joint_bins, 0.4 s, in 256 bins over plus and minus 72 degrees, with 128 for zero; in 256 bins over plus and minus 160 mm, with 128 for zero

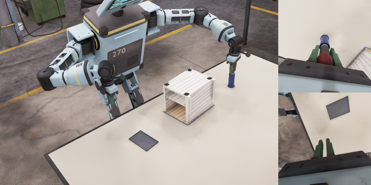R joints 93 65 -71 122 -92 98 -35, 398 -308 261, 0 0 -100, 100 0 0, 12. L joints 100 65 -103 68 -85 72 18, 491 556 126, -2 -1 -100, 26 -96 0, 36. Torso joints 476. Base. Camera 1652 -917 1272, -69 44 -57, 59 80 -10

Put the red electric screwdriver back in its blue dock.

128 128 128 128 128 128 128 27 128 128 128 127 129 128 128 130 128 128 128 128
